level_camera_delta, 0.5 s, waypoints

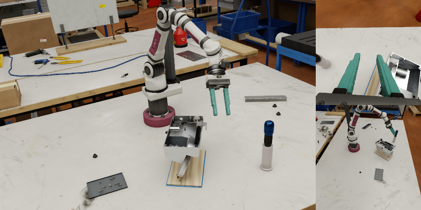R 175 550 995, 0 73 -68, -98 -13 -14, 36. Camera 818, -4 45 89, 99 10 0

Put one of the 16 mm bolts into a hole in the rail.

R447556617549506532500
